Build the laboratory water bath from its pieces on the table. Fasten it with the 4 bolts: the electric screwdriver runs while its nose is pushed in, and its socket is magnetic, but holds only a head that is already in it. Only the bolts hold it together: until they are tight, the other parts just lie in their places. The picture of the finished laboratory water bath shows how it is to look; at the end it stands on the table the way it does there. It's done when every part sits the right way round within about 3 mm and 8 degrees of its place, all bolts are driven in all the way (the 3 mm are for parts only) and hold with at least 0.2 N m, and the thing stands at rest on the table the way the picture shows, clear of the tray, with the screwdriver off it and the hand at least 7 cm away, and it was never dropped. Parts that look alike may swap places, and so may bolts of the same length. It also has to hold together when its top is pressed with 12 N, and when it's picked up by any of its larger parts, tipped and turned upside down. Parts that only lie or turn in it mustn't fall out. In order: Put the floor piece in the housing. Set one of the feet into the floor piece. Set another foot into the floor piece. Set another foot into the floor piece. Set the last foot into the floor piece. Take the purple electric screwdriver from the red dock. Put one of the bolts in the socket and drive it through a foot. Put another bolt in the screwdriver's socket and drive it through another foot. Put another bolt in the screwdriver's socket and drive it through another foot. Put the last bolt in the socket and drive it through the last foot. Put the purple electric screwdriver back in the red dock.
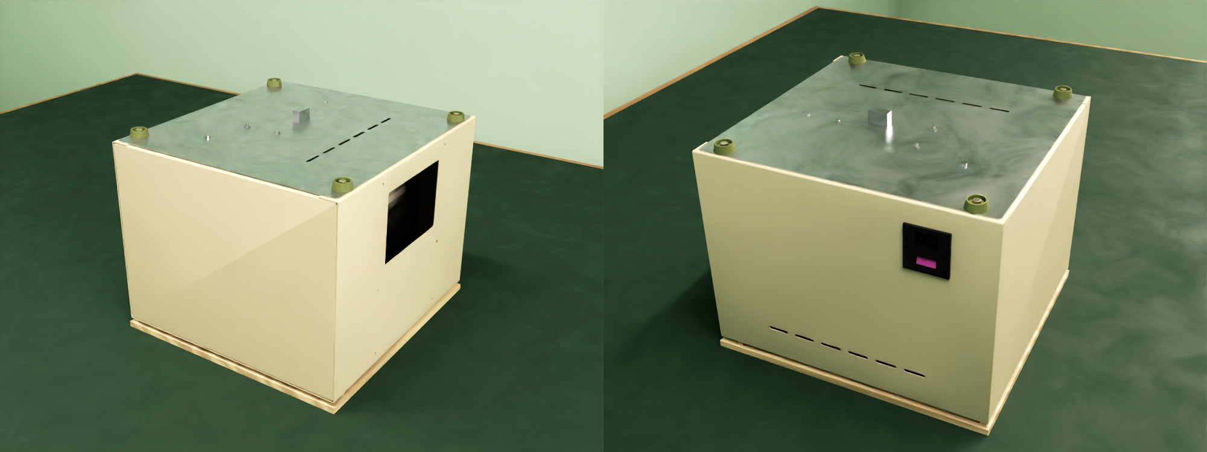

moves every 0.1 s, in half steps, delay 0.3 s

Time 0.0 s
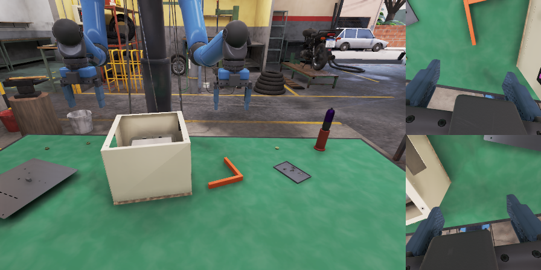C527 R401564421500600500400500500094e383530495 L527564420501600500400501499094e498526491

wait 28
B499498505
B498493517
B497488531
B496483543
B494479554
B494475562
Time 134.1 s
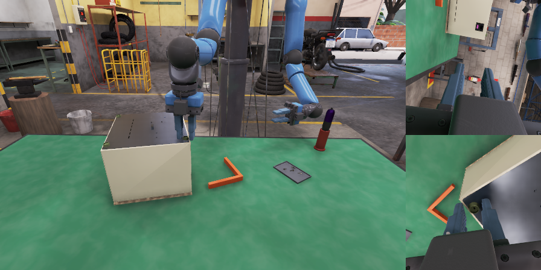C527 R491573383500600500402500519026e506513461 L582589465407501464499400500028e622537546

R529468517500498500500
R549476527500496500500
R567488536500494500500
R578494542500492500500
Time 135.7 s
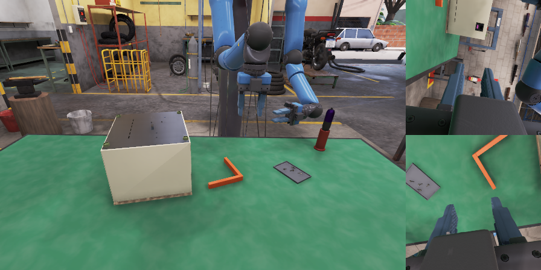C527 R544565411500600498400500501052e526530486 L582589465407501464499400500028e622537546

R586502546501484498500
R586502546503484499500
R586502546502484501500
R586500546502482501500
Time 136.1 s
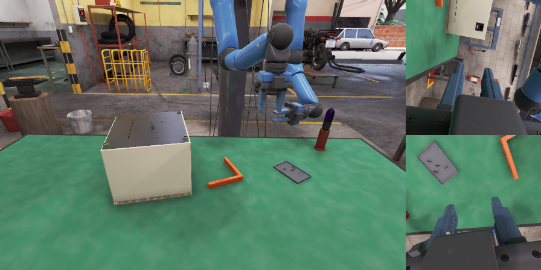C527 R566565422501600497401501488052e533532493 L582589465407501464499400500028e622537546

R585502545504482502500
R583502544504482500500
R583502544503482499500
R583502544502482501500
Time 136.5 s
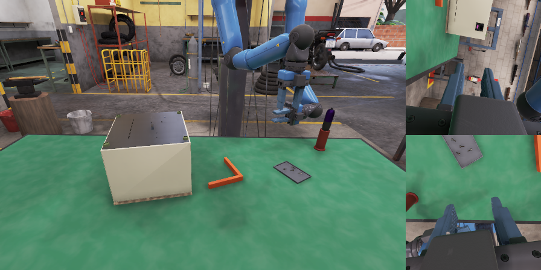C527 R585566432500600498403500475052e540531494 L582589465407501464499400500028e622537546

R583502544500484500500
R583504544501486498500
R586502544501486498500
R583500544500488500500
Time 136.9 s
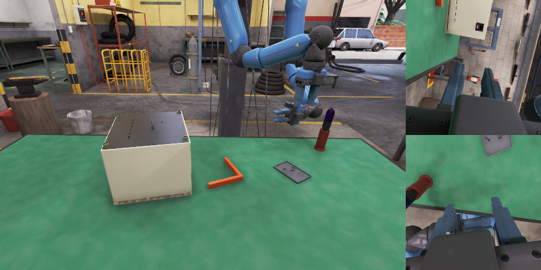C527 R604567442499600500407499462052e549528495 L582589465407501464499400500028e622537546

R580500545500490500500
R573502542501490498500
R562500536501492498500
R543500526501494498500
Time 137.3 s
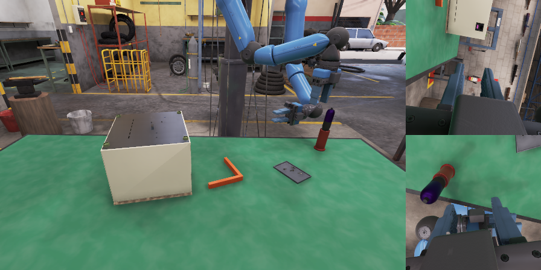C527 R620567451499600500411499454052e557525495 L582589465407501464499400500028e622537546

R524500514
R508498506 L500500500
R502498501
hold
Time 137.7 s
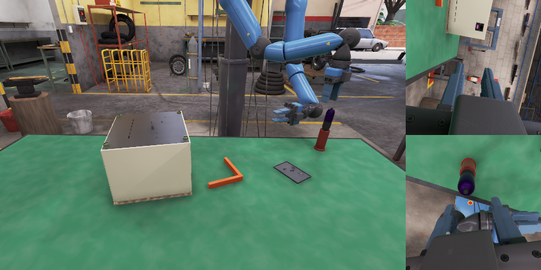C527 R634568459500600501414500449052e565520497 L582589466407501464499400500028e622537546

hold
hold
hold
hold
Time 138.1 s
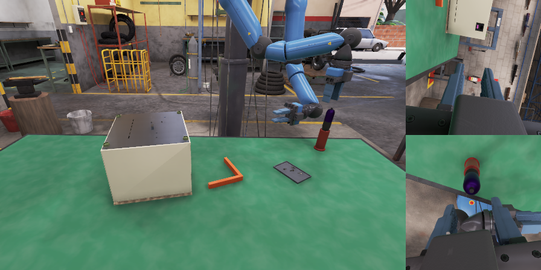C527 R635567459500600501414500449052e566520497 L582589465407501464499400500028e622537546

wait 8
R500502500
R503512495
R506526488
R511546483
R511564483
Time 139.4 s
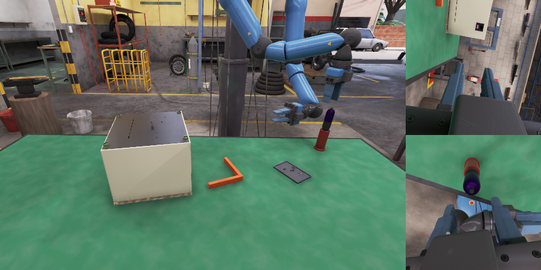C527 R635568459500600501414500449052e565520497 L582589466407501464499400500028e622537546

R505576491
R501576498
R500564500
R499546502
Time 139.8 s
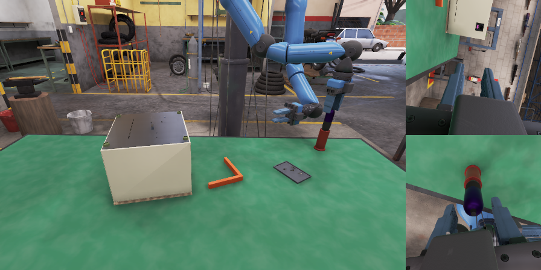C527 R637582455499600501414500449052e568518494 L582589465407501464499400500028e622537546

R500526500
R501510498
R500502500
hold
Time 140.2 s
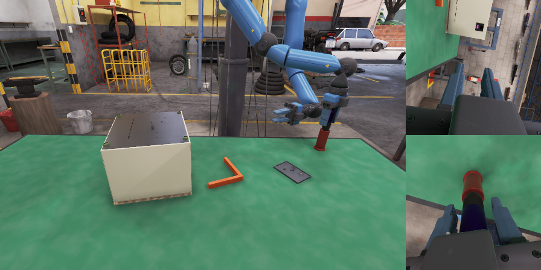C527 R637593455500600501414500449052e569516493 L582589466407501464499400500028e622537546

R500500500498500499460
R500500500500500500460
R500500500500500500460
R500498500
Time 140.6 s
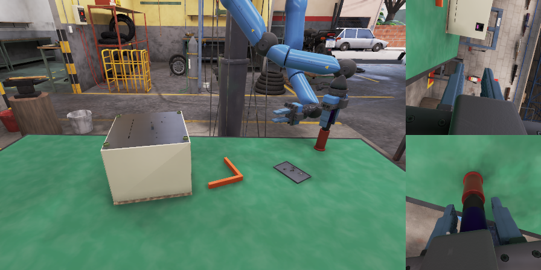C527 R637593455500600501414500449052e569516493 L582589465407501464499400500028e622537546

hold
hold
R500500500500500500460
R500500500500500500490
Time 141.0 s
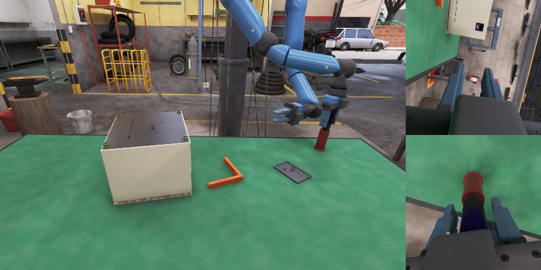C527 R637593455500600500414500449044e569517494 L582589465407501464499400500028e622537546

R500500500500500500490
R500500500500500500490
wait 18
L504498502500500500536
R500496500 L515498505499502497500
R500490500 L531500509499502493500
R499480502 L551500515498504490500
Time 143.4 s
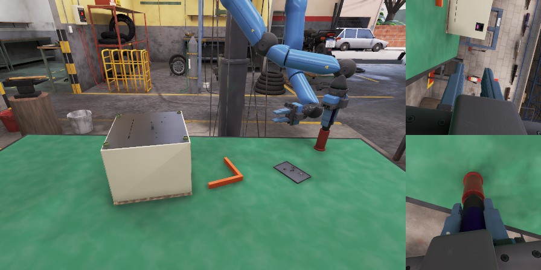C527 R637593455500600500414500449031e569516494 L582589466407501464499400500028e622537546

R498472504 L567500523498506486500
R501468503 L580504527499506484500
R504464502 L586506530498508481500
R502458501 L587504531500508478500
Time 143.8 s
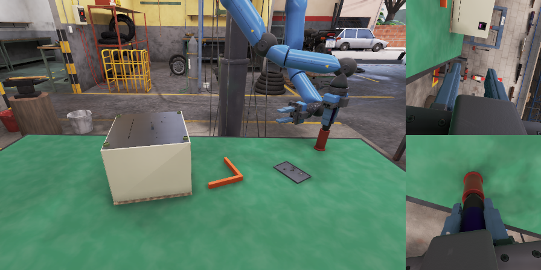C527 R637591455500600500414500449031e569517494 L589589467406505465495400501045e623537547

R500456500 L587504531501506476500
R498456499 L587504533500508473500
R498456499 L589504532503508468500
R500458500 L592506531505506464500
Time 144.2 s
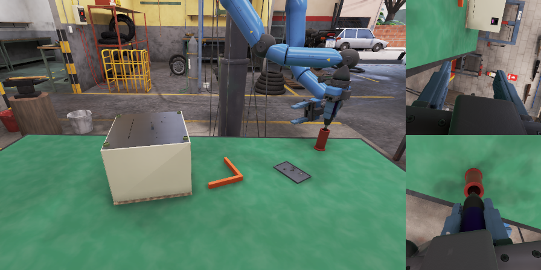C527 R637584456500600500414500449031e568518495 L608590474406518470480402502064e627537549

R501460503500498500500 L594506532505504460500
R504460506500494500500 L592506531508504453500
R508464511500488500500 L588508529513500448500
R516468517500480500500 L583508527516496446500
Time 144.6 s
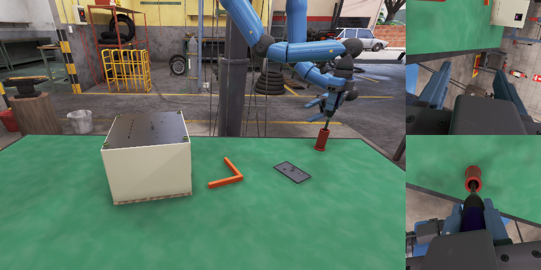C527 R637574455500600500414500449031e567518495 L628591481412540474458409502064e630537550

R521474524500470500500 L579508525519494445500
R528480532500460500500 L580506523521490446500
R532486539499456502500 L582504519521486446500
R534488540500454500500 L586502521524482445500
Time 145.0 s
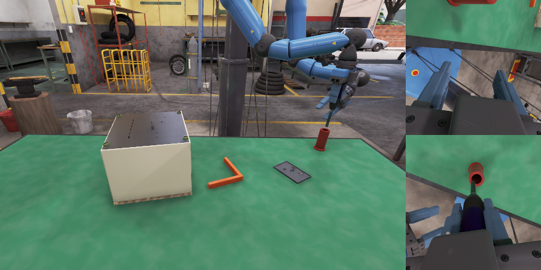C527 R640566458500600500421500438031e570517496 L651593488438576480424435492064e628537553

R531490536500456500500 L587502522525478447500
R523492530500464500500 L583500522522478453500
R519492521500474500500 L571498520519482463500
R513496514500484500500 L549498514513488475500
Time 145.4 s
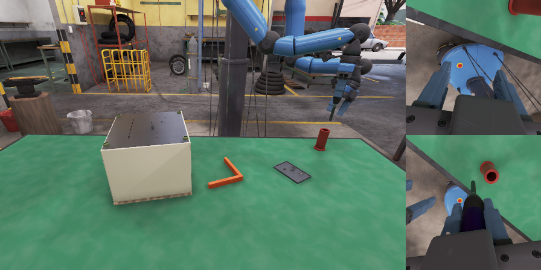C527 R646564466500600500443500418031e574515498 L667594492470595488408468477064e627538554

R507496508501490498500 L529498508507492486500
R503496504 L512500504
hold
L500498500
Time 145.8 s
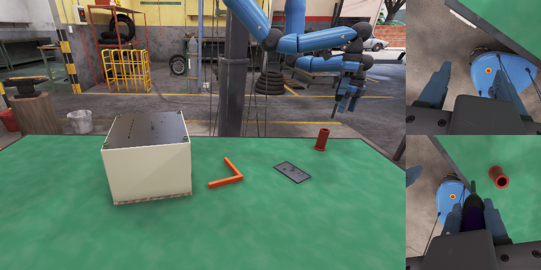C527 R651563471500600500463500407031e577513500 L683593497499600499408499461064e627537553

L500498500
hold
B500500498
B501500490
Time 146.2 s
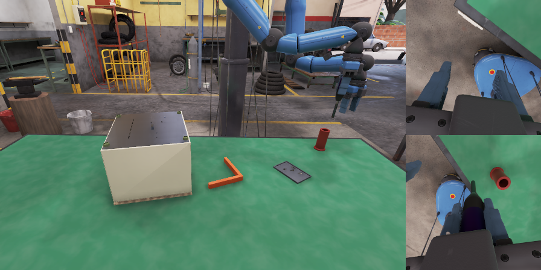C527 R651562471500600500464501407031e577513500 L684593497501600500408501460064e627537553

B502500480
B502500469
B502499459
B503499450
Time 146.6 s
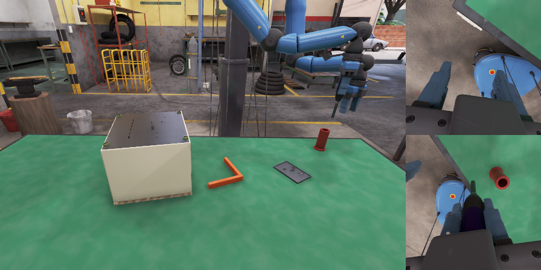C527 R649562469500600500462500408031e575513499 L683593494501600500407501462064e627537550

B504499442
B505499436
B505498430
B505498426
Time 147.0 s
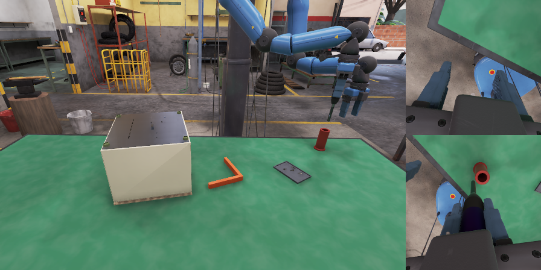C527 R638562458500600500451500413031e569513497 L675593480501600500404501473064e626537543

B505498424
B505499423
B505499423
B505498425
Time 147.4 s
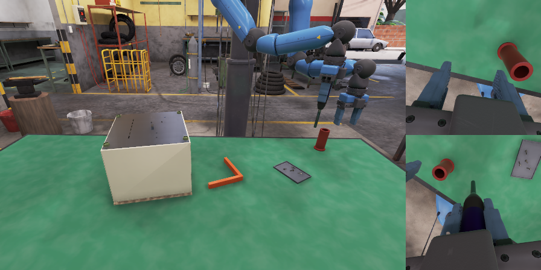C527 R615563442500600500434500425031e555513494 L655593455501600500400501494064e620537527

B505498428
R499498502 B505499433
B504499441
B503499448
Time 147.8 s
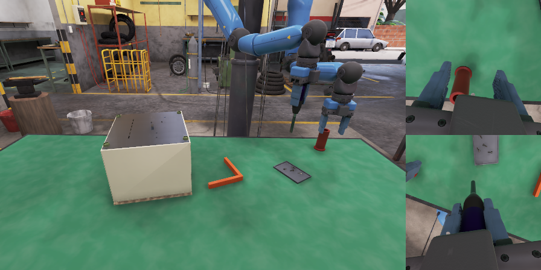C527 R582562429501600500417501445031e536513496 L623593431501600500402501520064e608537508

B503499456
B502500466
B501500477
B501500487
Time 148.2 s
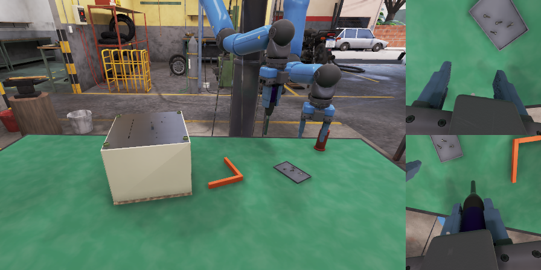C527 R560563426501600500409501459031e527513499 L602593421501600500407501536064e601537501

hold
hold
hold
hold
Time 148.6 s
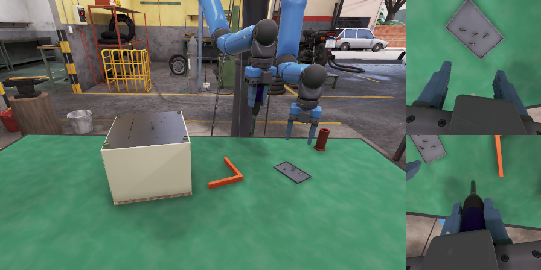C527 R550562426501600500406501466031e523513501 L591593418501600500410501543064e596537497

hold
hold
hold
hold
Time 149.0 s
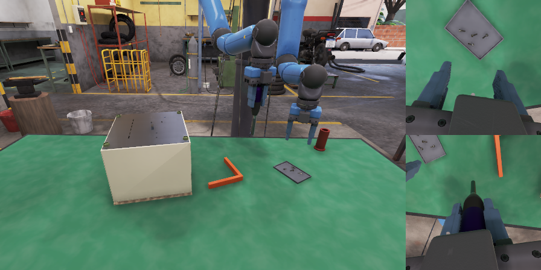C527 R550563426500600500406500466031e523513501 L591593418501600500410501543064e596537497

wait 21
L497506501
L496512500
L492516498500502500500
L492518498
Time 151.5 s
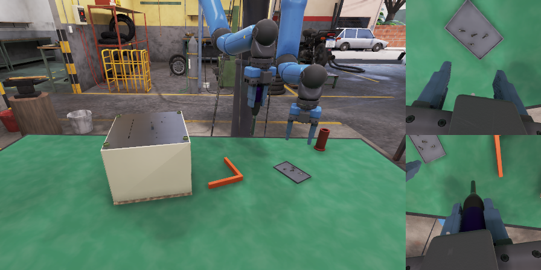C527 R550563426501600500406501466031e523513501 L591593418501600500410501543064e596537497

L493516496
L495512497
L497506501498502499500
L499502502
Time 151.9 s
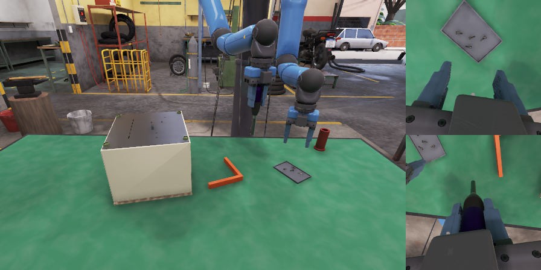C527 R550563426501600500406501466031e523513501 L590597417501600500410501544064e596537497

L499500502500500500500
hold
hold
hold
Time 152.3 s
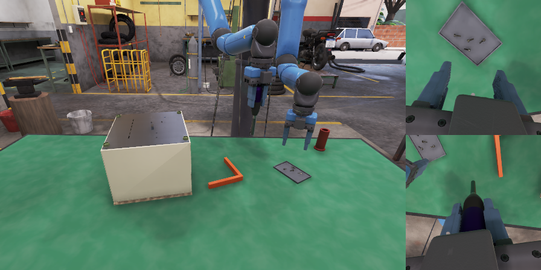C527 R550563426501600500406501466031e523513501 L589599417501600499410501544064e596537497

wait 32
L500498500500500500496
R499498502 L500500500500488500500
R496496503 L500504500501474498500
R494496504 L498508499502450496500
R493494505500502500500 L496512498500424496496
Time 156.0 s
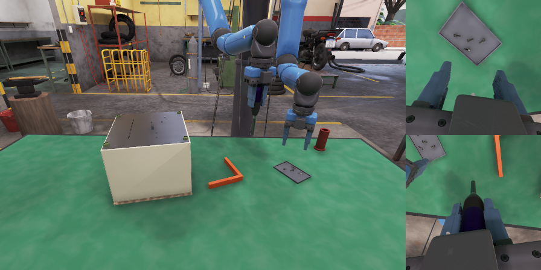C527 R550563426501600500406501466031e523513501 L589599417501600499409501541064e596537497

R489492508 L495514497501408494500
R487490509500502500500 L493516496501400494496
R484490510500502500500 L493516496497398492500
R482490509500504500500 L495516497496396491496
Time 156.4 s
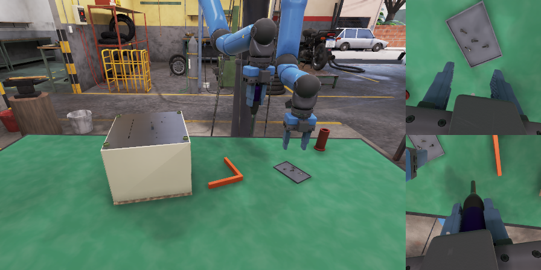C527 R548562427501600500406501467031e522514502 L588602417504600501401504489056e595537495

R481490511 L496516498496396491500
R481490511502502501500 L495516497496396491496
R484490510502502501500 L493516496494396490500
R485492508500502500500 L494516495492396489496
